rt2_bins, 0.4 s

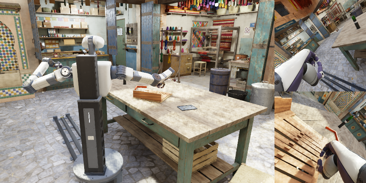R 518 -598 60, -1 0 -100, 48 87 0, 2, tips 17 35 106, 18 59 108, 7 44 74, -10 40 66, -21 39 60. L 480 461 252, 42 -7 -91, -89 16 -42, 0, tips 18 -40 106, 20 -51 108, 7 -44 64, -10 -42 57, -21 -41 52. Base. Camera -1474 -405 609, 96 3 -28, 3 -100 -1

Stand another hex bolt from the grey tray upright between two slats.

0 127 129 114 128 128 128 255 128 131 128 128 123 128 128 128 128 128 128 128 128 128 128 128 128 128 128 128 128 255 128 128 128 128 128 128 128 128 128 128 128 128 128 128 128 128 128 128
